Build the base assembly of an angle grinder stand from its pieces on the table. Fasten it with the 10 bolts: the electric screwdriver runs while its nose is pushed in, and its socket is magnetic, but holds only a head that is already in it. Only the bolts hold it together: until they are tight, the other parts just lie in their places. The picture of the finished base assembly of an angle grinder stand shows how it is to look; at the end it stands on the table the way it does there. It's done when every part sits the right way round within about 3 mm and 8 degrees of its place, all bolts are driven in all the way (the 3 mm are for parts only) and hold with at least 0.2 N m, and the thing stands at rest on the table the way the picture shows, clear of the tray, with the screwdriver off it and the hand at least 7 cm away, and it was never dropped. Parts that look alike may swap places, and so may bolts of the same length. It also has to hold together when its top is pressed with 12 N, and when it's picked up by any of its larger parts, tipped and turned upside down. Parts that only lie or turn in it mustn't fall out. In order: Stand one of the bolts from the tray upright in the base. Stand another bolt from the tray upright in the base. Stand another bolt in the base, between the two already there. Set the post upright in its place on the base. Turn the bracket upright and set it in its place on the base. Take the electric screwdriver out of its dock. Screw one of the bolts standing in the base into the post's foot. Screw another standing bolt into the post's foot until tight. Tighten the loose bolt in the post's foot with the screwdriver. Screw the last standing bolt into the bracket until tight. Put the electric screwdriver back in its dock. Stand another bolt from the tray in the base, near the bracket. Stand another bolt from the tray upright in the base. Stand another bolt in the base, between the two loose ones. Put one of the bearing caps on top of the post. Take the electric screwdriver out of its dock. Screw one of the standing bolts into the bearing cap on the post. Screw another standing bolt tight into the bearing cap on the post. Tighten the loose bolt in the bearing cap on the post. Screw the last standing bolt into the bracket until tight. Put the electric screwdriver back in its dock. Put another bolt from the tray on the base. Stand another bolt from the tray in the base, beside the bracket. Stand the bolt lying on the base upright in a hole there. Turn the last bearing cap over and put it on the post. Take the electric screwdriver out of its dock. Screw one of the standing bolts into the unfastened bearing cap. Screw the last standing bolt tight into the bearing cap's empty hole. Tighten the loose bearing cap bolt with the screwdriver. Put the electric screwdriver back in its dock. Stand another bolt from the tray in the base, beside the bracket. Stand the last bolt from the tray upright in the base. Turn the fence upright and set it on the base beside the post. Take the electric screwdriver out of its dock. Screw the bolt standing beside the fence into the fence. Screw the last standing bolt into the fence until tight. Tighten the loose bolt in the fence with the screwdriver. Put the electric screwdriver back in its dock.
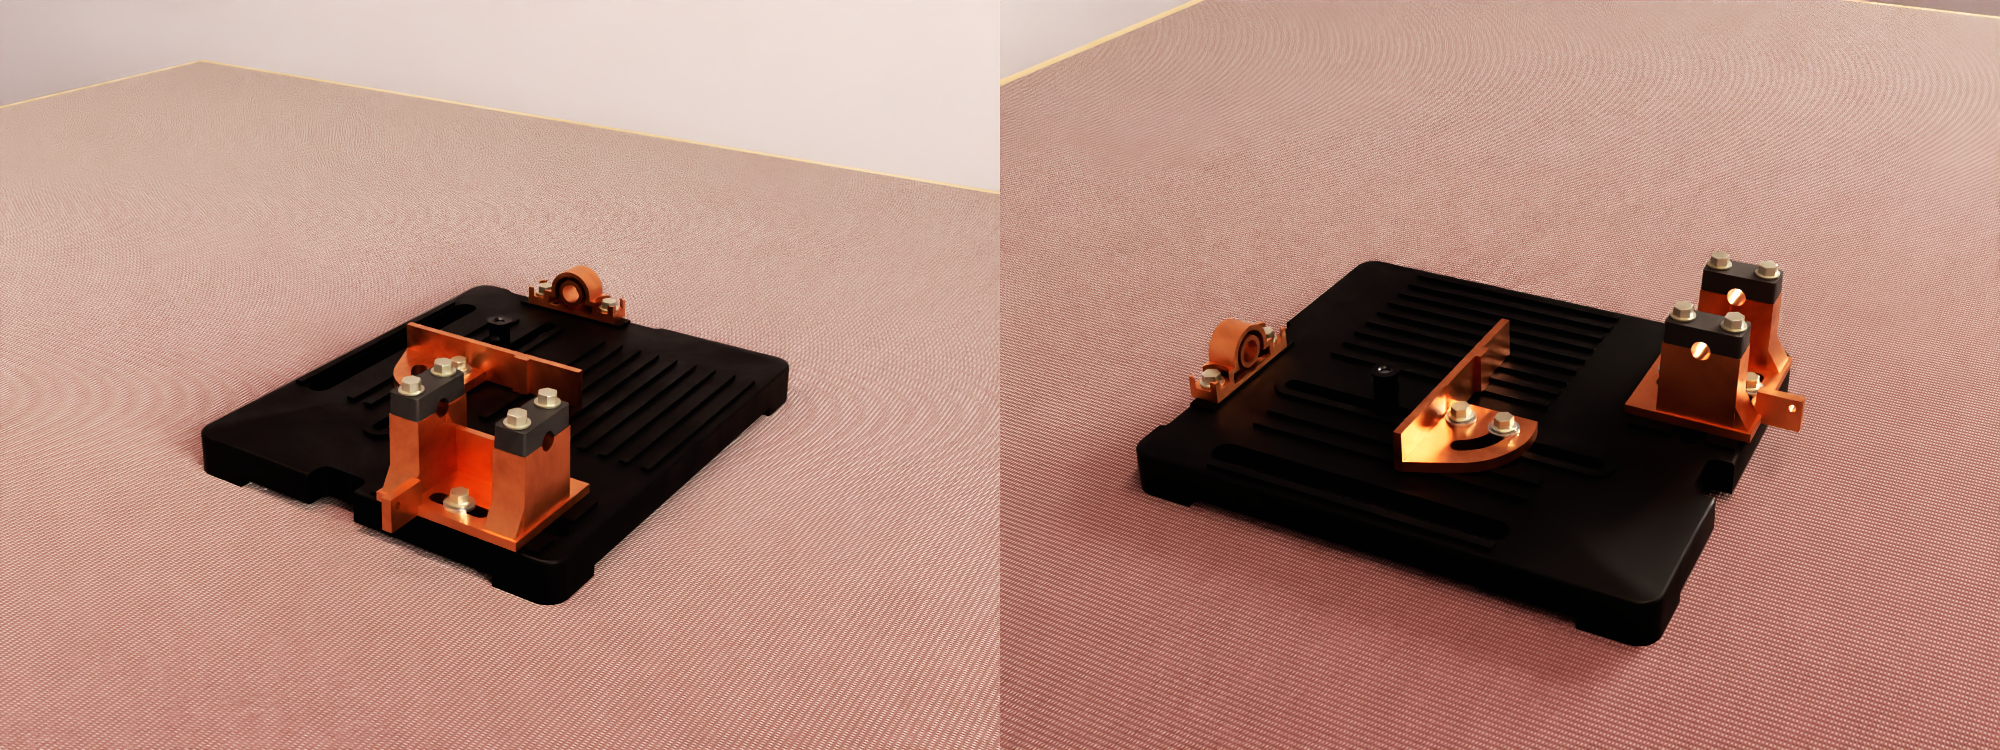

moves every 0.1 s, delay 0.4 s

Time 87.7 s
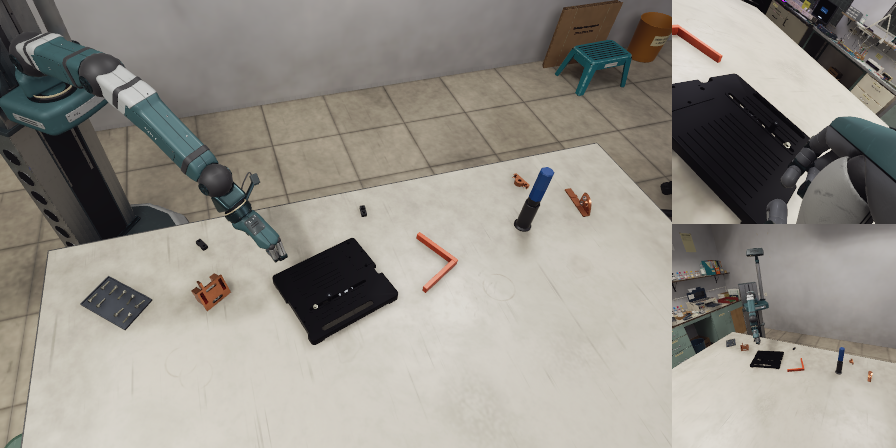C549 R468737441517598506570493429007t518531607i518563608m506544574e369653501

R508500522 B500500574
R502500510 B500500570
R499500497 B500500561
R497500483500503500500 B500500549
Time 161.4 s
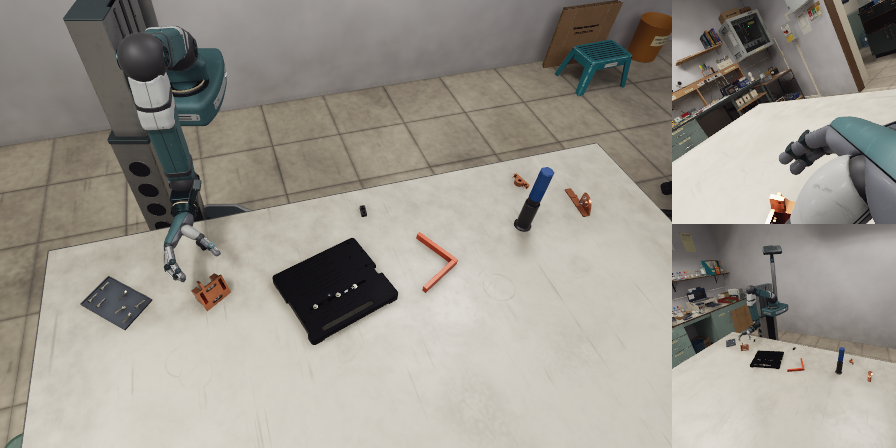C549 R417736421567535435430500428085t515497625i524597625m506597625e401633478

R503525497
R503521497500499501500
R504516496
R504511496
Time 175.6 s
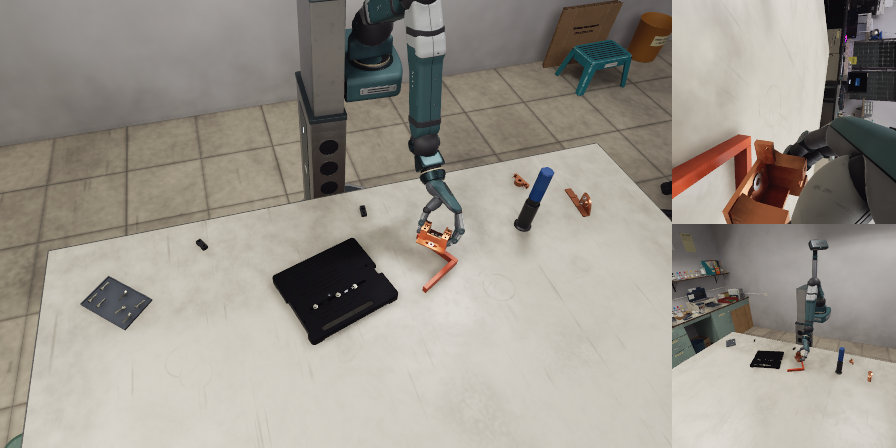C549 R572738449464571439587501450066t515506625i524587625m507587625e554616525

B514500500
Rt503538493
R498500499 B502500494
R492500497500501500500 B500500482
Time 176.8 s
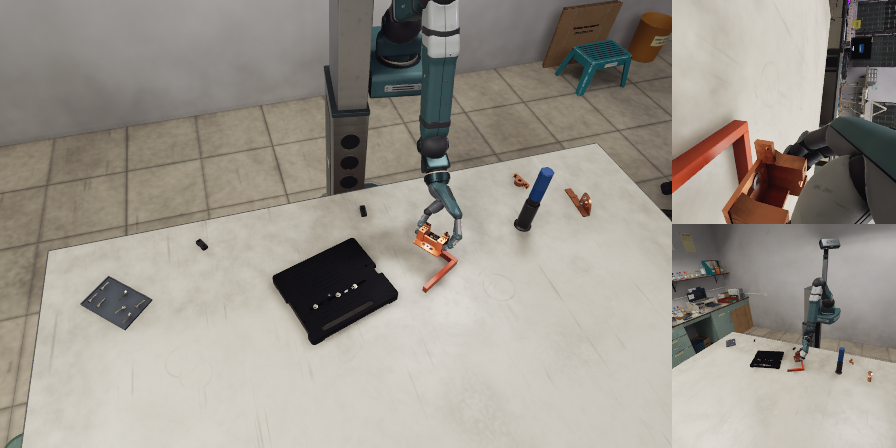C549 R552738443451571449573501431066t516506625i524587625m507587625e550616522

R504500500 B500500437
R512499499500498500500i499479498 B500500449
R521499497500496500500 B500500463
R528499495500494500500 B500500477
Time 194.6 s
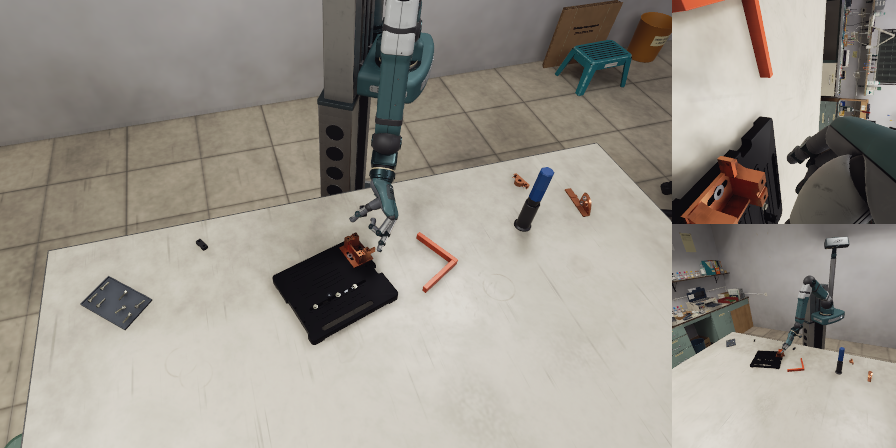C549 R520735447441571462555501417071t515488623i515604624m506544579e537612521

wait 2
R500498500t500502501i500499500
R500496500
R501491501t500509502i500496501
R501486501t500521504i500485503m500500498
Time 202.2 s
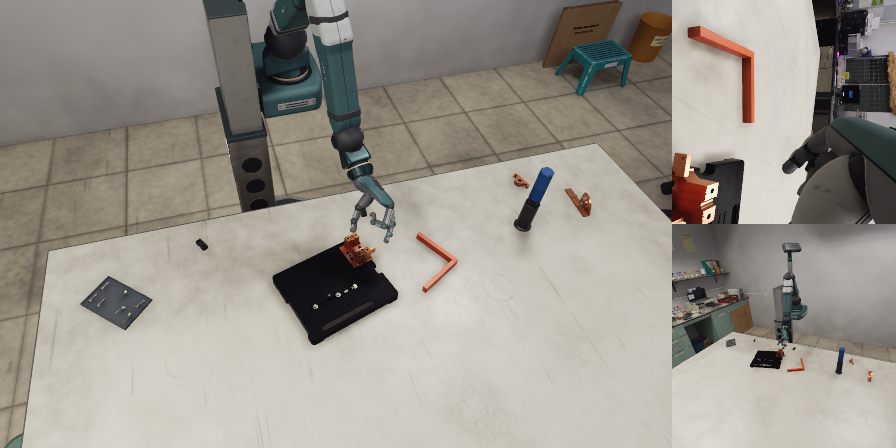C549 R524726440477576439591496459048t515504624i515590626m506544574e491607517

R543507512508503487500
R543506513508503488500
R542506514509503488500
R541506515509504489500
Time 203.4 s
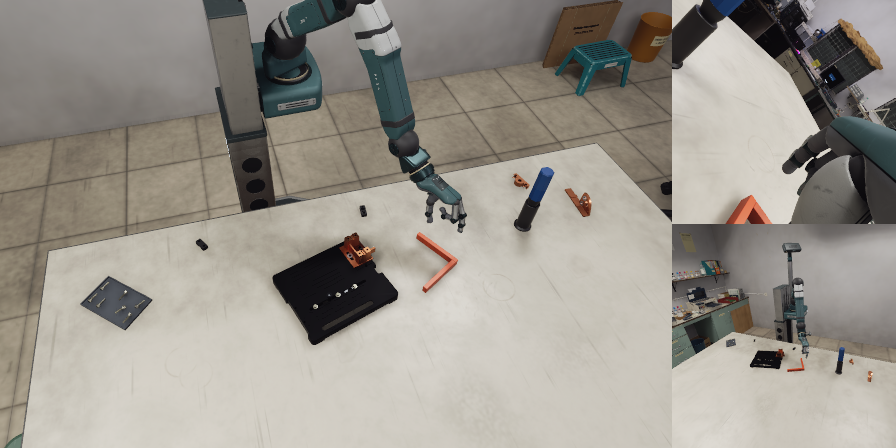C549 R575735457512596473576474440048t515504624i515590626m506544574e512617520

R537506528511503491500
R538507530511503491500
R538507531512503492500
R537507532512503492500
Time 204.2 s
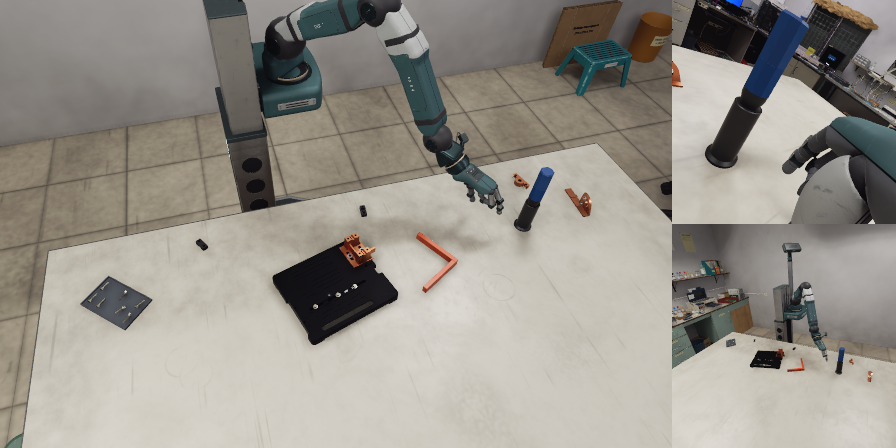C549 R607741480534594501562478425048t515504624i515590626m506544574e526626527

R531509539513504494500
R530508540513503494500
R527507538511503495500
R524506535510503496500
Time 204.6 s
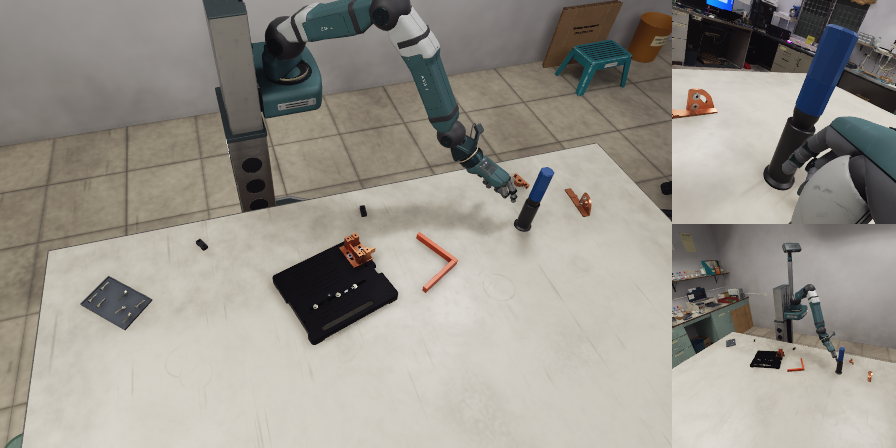C549 R621744495544589515557486419048t515504624i515590626m506544574e533632533

R517504527508502497500
R511502519505501498500
R505501510503501499500
R502501504
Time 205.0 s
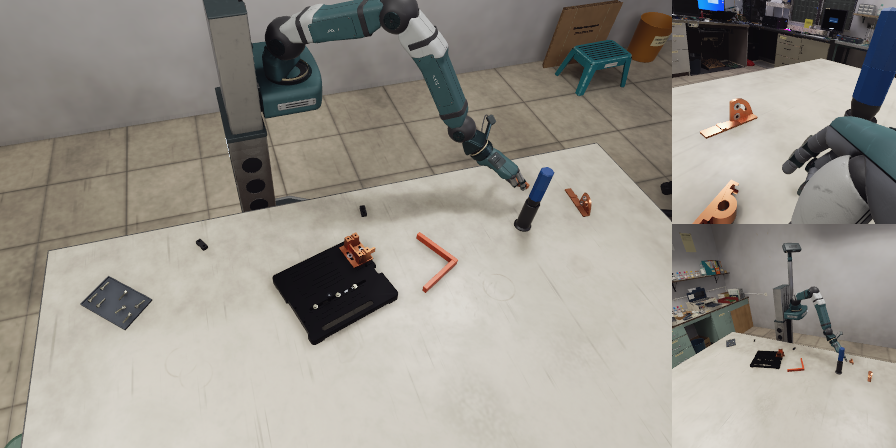C549 R632747510550582528552497415048t515504624i515590626m506544574e539637539

hold
hold
hold
hold
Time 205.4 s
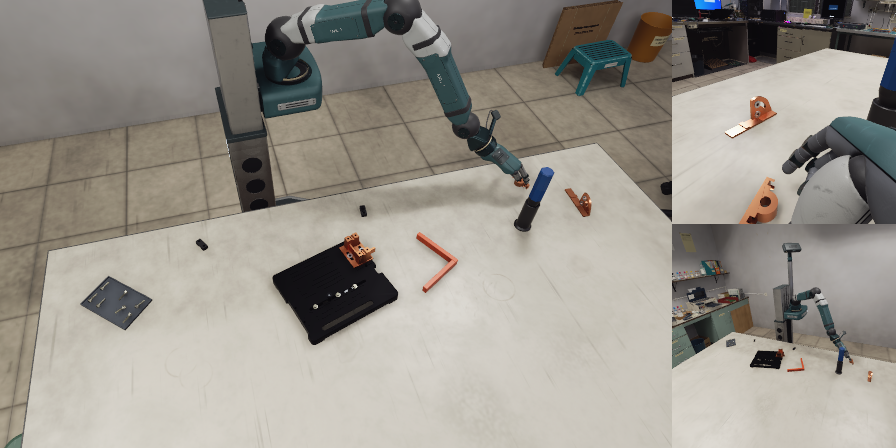C549 R635747516552579531551500414048t515504624i515590626m506544574e540638541

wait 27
R501500500
R504500499501501498500
R508501498502502497500
R512505498502502496500
R513509499502502496500
R511513501502501498500
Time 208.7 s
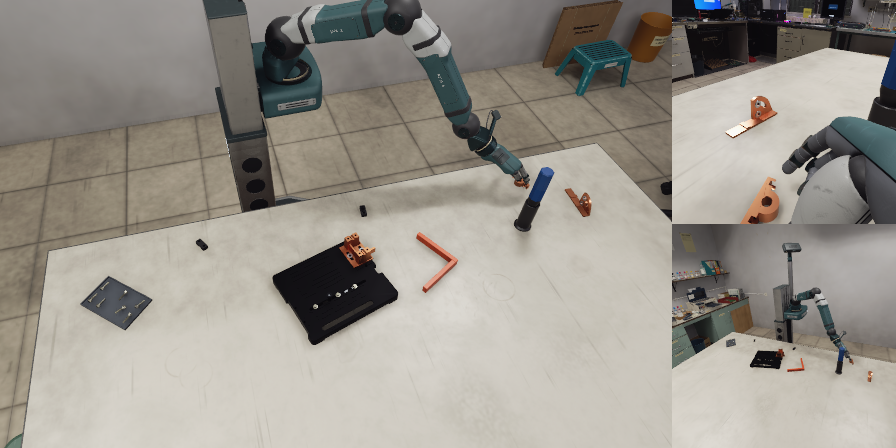C549 R636748516553579531551500414048t515504624i515590626m506544574e540639541

R507514502
R504512502
R502509501
hold
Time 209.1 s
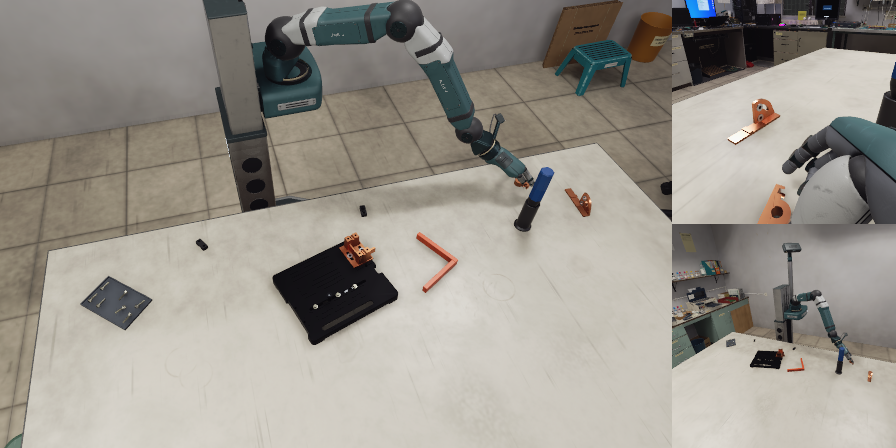C549 R641751515557575532549500413048t515504624i515590626m506544574e542645541

hold
R500500500
hold
hold
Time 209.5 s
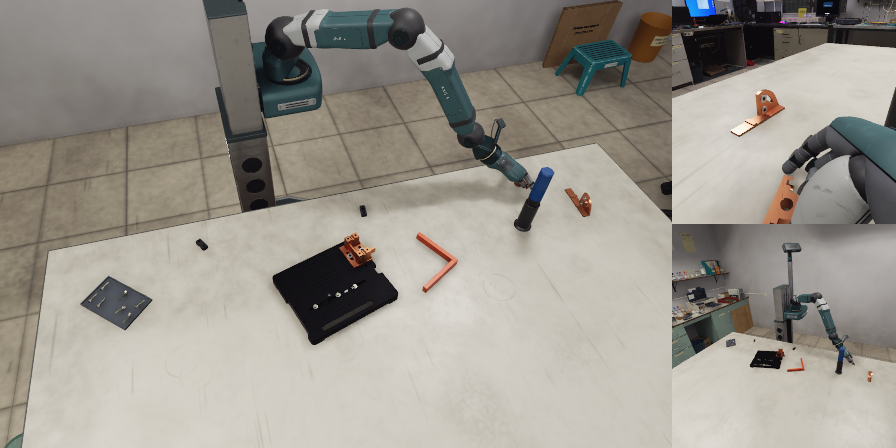C549 R642754516557575533549501413048t515504624i515590626m506544574e544648541

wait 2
Rt500506500i500496500
hold
Ri500496500
Rt500505500i500495500
Rt500504500
Rt500504500i500495500
Rt500499500i500499500
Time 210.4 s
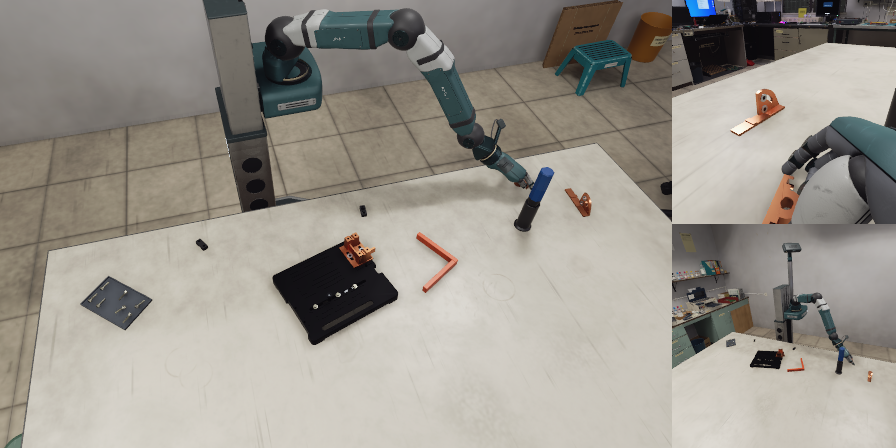C549 R642755516557575533549501413042t515508624i515587625m506544574e544649541

Rt500505500i500494500m500500499
Rt501512499i501488499m500500497
Rt501518498i501483498
Rm500500497
Rt501518498i502482498m500500497
Rm500500497
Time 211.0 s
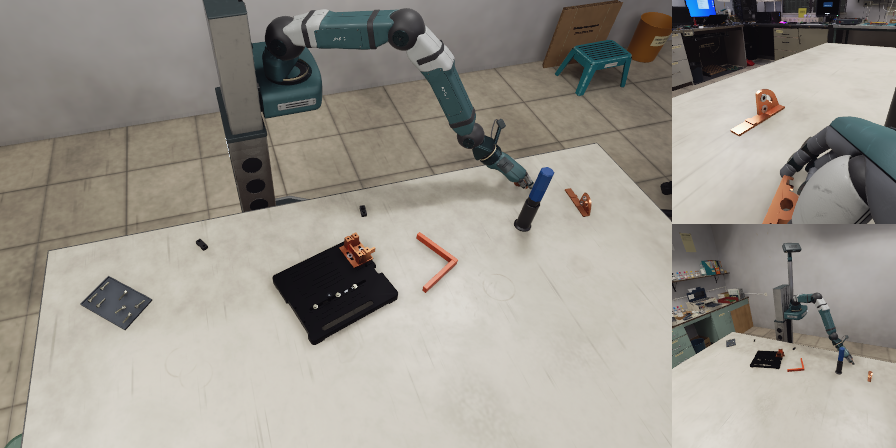C549 R642755516557575533549501413036t515512624i515582625m506544572e544649541

Rm500500497
Rm500500497
Rm500500497
Rm500500497
Rm500500497
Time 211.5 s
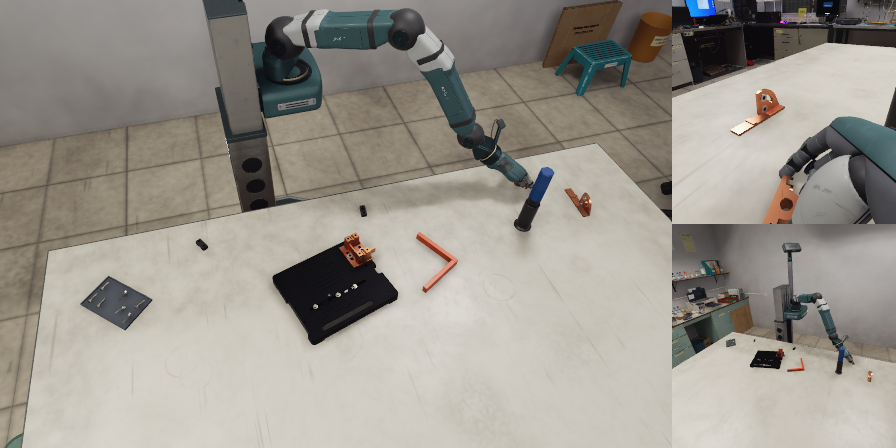C549 R642755516557575533549501413035t515512624i516581626m506544568e544649541

R500497500m500501498
R500492500m500501498
R500485500
R500478499t502519498
R501476499
R500481500
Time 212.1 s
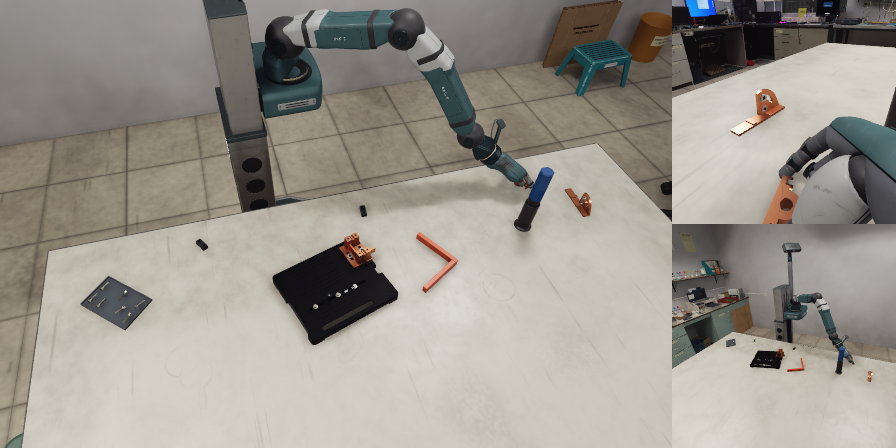C549 R642754516557575533549501413035t515512624i516581626m506544564e543647541

R500489501
Ri501482497
R500499500
hold
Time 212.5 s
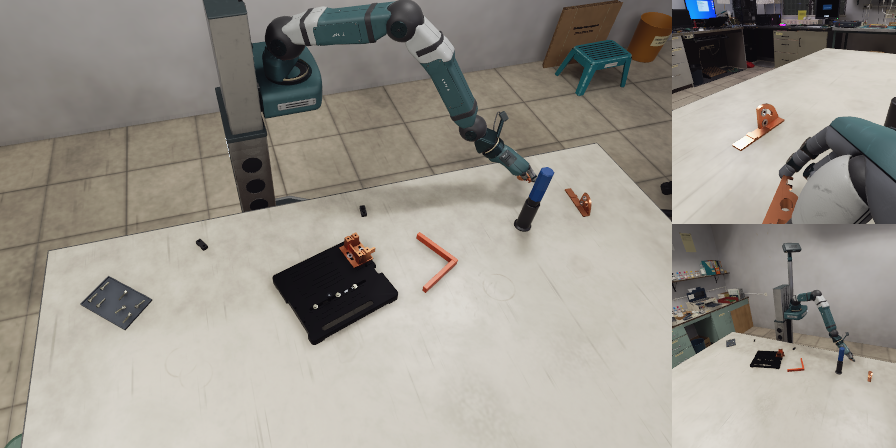C549 R642746516557575533549501413035t515513625i516581626m506545563e541641542

Rt501518497
hold
hold
hold
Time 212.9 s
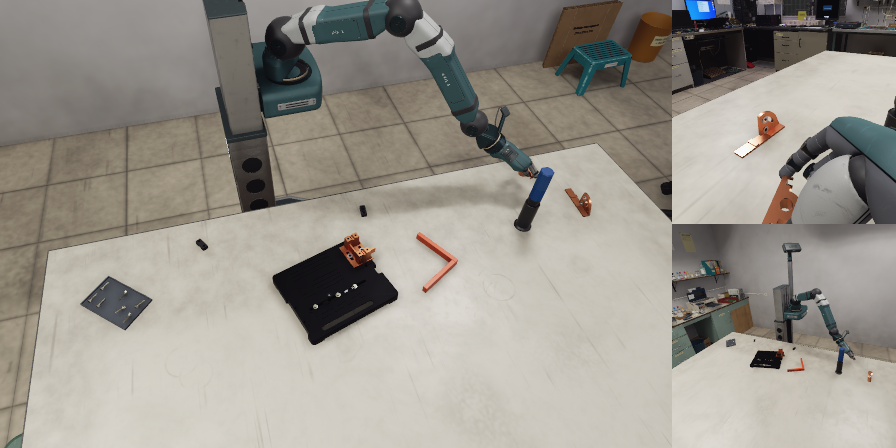C549 R642744516557575533549501413035t516513625i515581625m506545563e541640542

hold
hold
hold
Ri501483498
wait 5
R499499499499500500500
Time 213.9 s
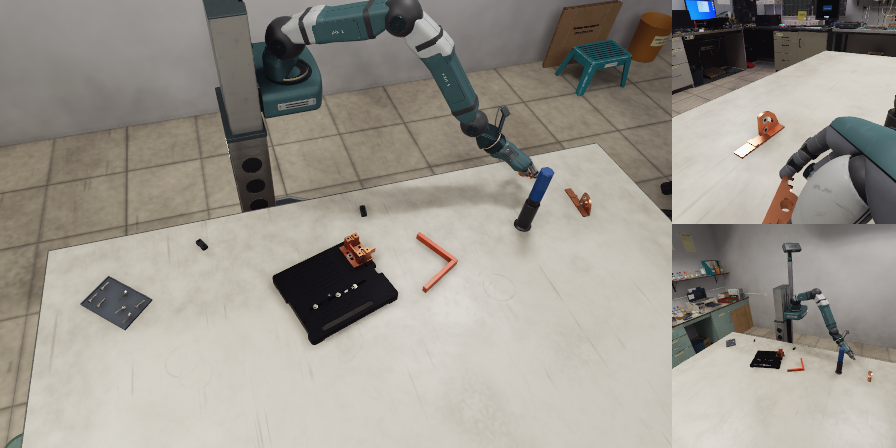C549 R642744516557575533549501413035t516513624i515581625m506545563e541640542

R496499495498499500500
R492498488495499501500
R485496478492498502500
R479494470489497503500
R472493464487497505500i502482498
R469492462486496506500
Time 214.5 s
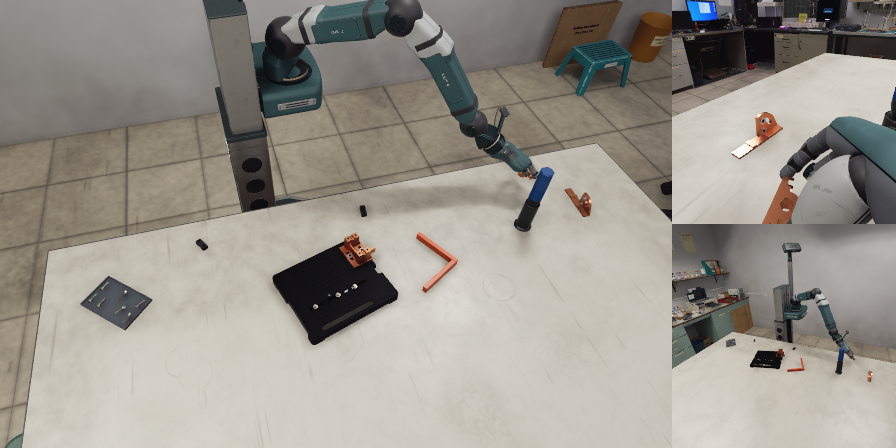C549 R641743513557577531550498413035t516513624i515581625m506545563e540639541

R467493463485496506500
R467494465485495506500
R467495466485496507500
R466493467485496507500
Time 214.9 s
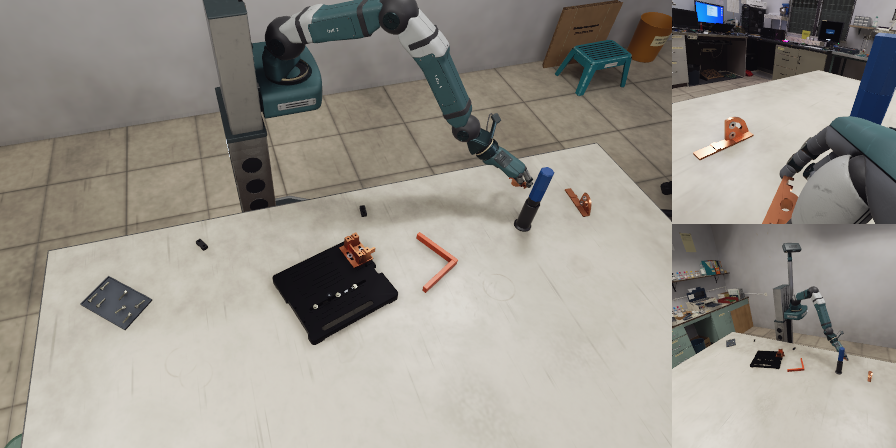C549 R630741499550584519554486417035t516513624i515581625m506545563e535634535

R464493467485496508500
R463493468486496508500
R464494470486496508500
R463494472486496509500
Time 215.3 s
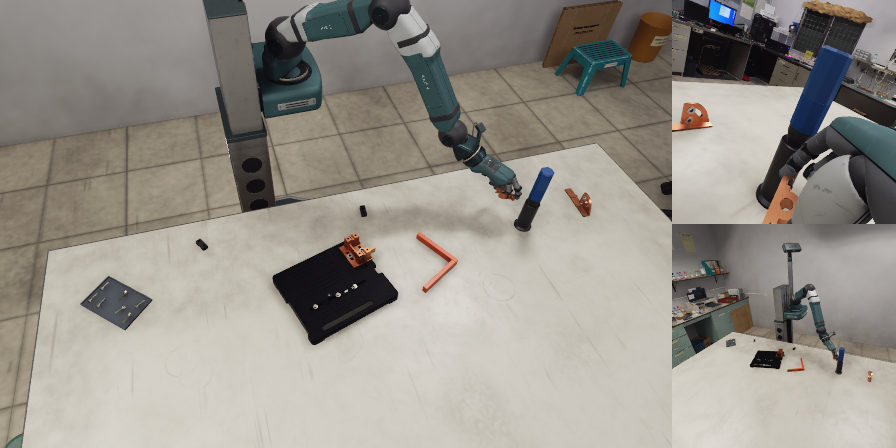C549 R616739485542591503561474425035t516513624i515581625m506545563e529628530

R462493472486496509500
R461494473486496510500
R461494475487496510500
R461495477487496510500
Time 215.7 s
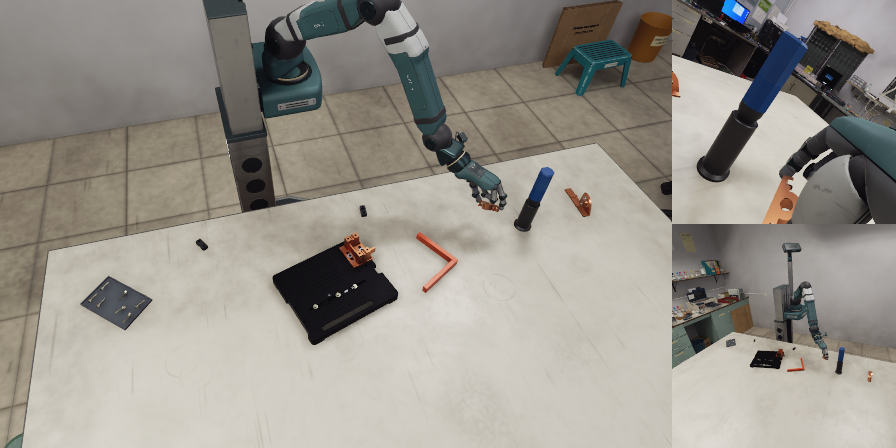C549 R601736472531594486568468435035t516513624i515581625m506545563e523623525

R460494479487496510500
R459495481487496511500
R459494482488496512500
R459495483488496512500
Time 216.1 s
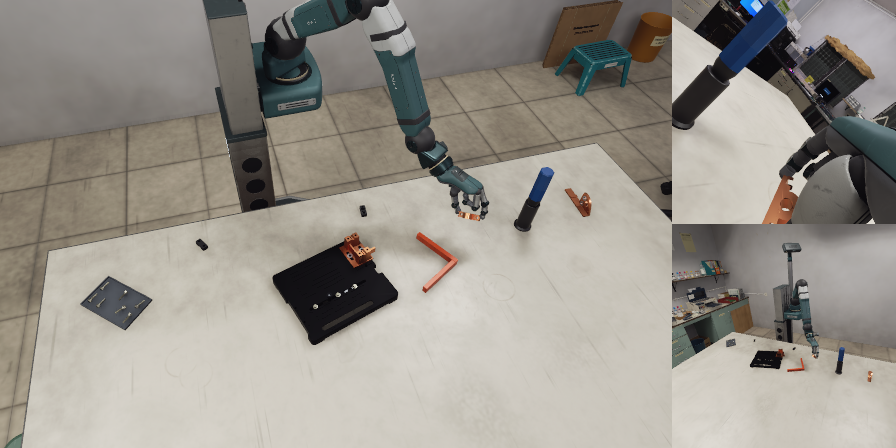C549 R582733460518593467577466447035t516513624i515581625m506545563e516619522

R458494483488497512500
R458494485488497512500
R458494487488497513500
R459496489489496513500
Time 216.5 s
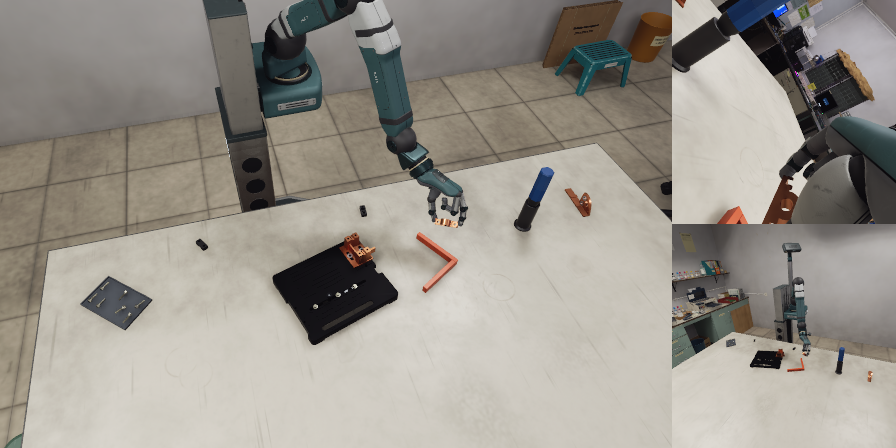C549 R568731454507588454585470456035t516513624i515581625m506545563e509615520

R459496490489497513500
R459496491489497513500
R458496493489497514500
R460496494490497514500
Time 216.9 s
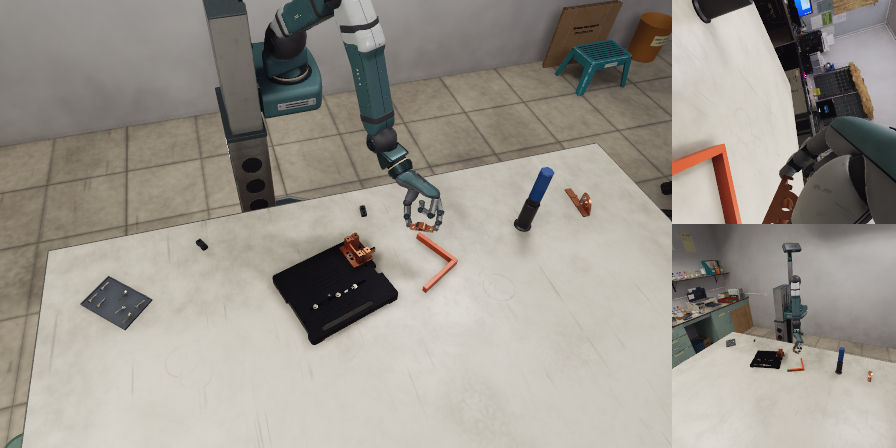C549 R551729448495580440591479465035t516513624i515581625m506545563e502611519

R463496495491498513500
R469497496493498511500
R478498497495499508500
R486498497
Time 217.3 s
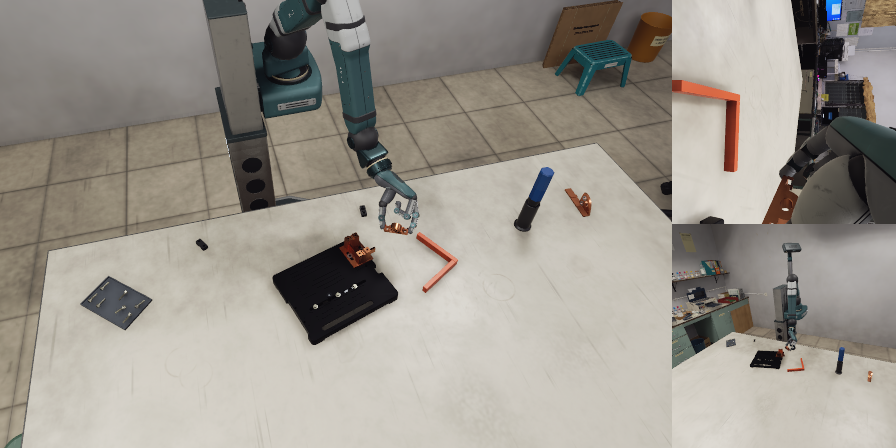C549 R534726445484567428596492472035t516513624i515581625m506545563e496609517

R493499498499500502500
R497500499
hold
hold
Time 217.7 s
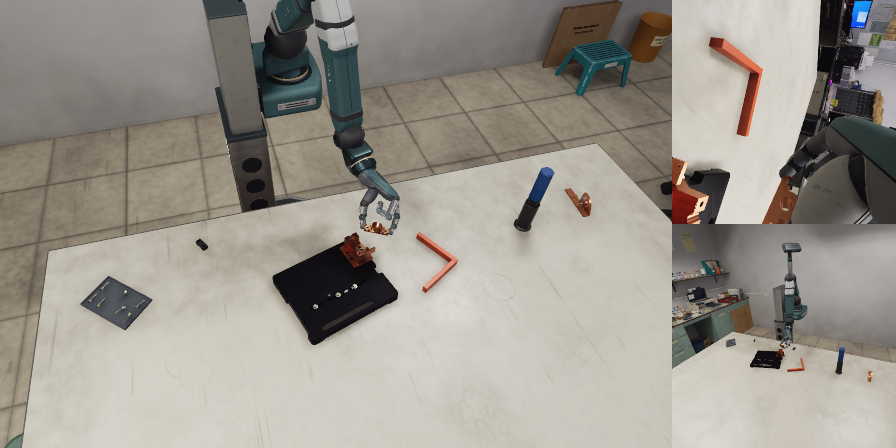C549 R524725444479560423596501474035t516513624i515581625m506545563e493607517

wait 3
R503500502 B500500509
R510500506500498500500 B500500525
R520500514500495500500 B500500544
R526500520500493500500 B500500557
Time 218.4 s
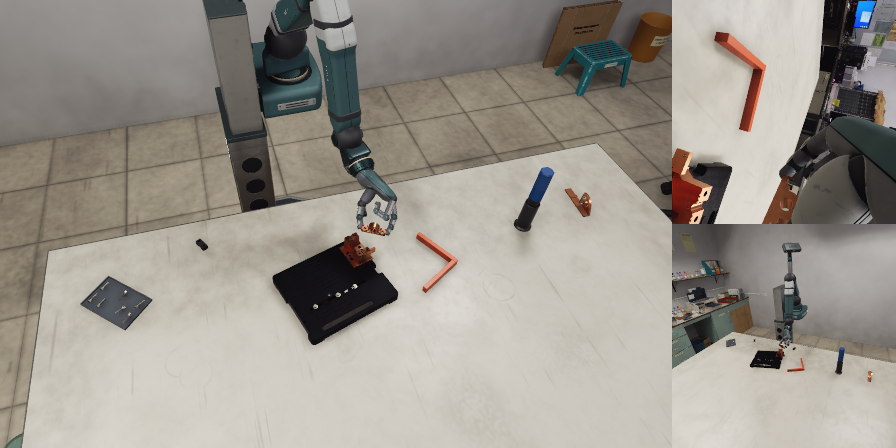C549 R524725444478559422596502474035t516513624i515581625m506545563e493607517

R525499521500493500500 B500500564
R518499517500495500500 B500500564
B500500556
R498501498500501500500t500518498 B500500542
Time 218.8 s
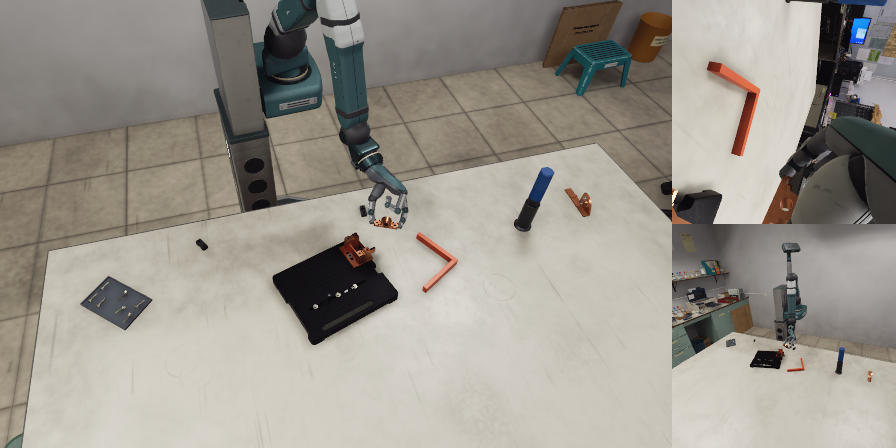C549 R543725457491559420599501490035t516513624i515581625m506545563e500607524

R489501486500504500500 B500500523
R482500476500506500500 B504500508
R479499474500507500500 B515500499
R484500480500506500500 B530500498
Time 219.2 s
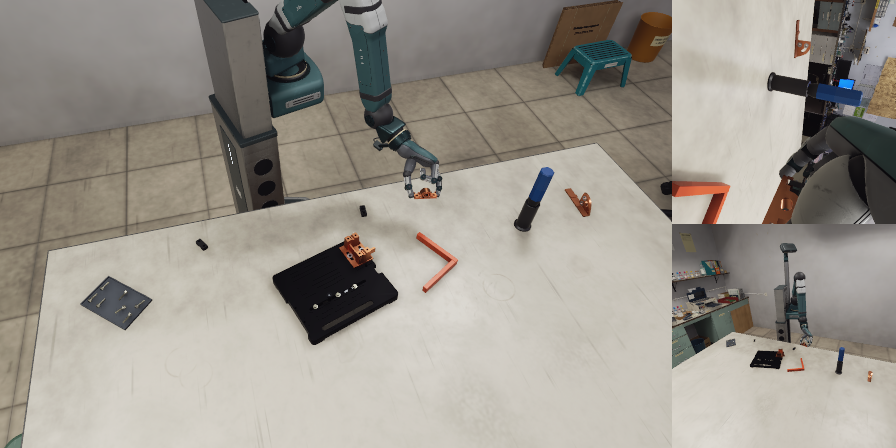C549 R561725477507559420600501509035t516513624i515581625m506545563e507607534

R491500489t501518498 B544500499
R496500495 B554500500
B560500500
B562500499
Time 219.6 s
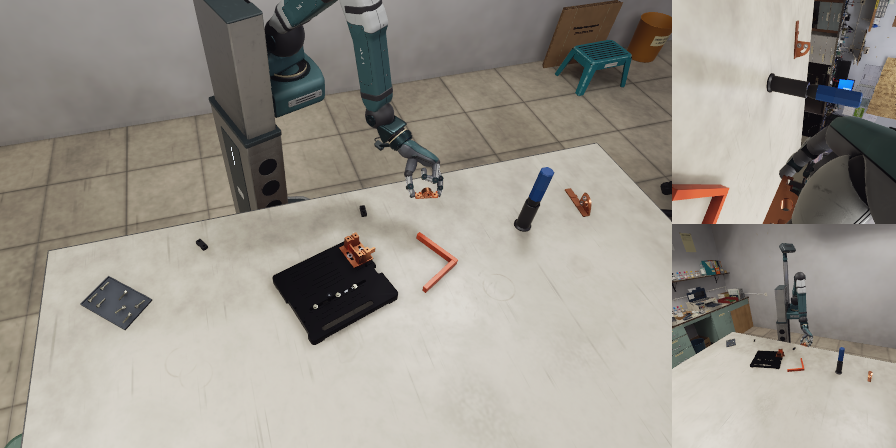C549 R559725472502560420600501504035t515513624i515581625m506545563e510607534

R500500500500500500500 B560500499
Rt502518497 B555500500
B545500500
R499500499 B532500500
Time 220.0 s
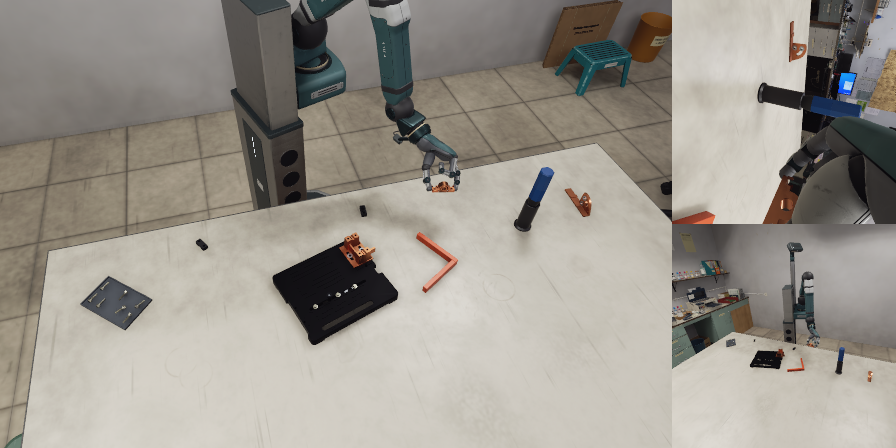C549 R576725482500559419600502502035t515513624i515581625m506545563e529607546

B516500500
B504500502
R500500501 B499500505
R502500503500499500500 B500500506
